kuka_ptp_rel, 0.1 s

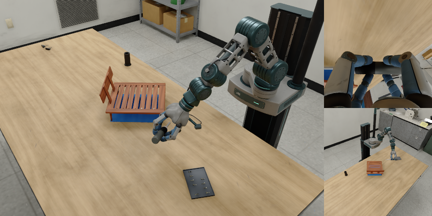R joints -45 55 30 109 13 6 5, 677 -43 900, 51 -31 -80, 77 -24 58, 42, tips 0 -31 156, 30 0 157, 0 30 157, -30 0 156. Torso joints 583. Base. Camera 1289 658 1746, -52 -60 -61, -75 66 0

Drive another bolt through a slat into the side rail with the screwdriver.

PTP_REL {A1 0.78, A2 -1.63, A3 0.26, A4 -0.24, A5 -2.48, A6 2.14, A7 -4.35}
GRIP(26.8)
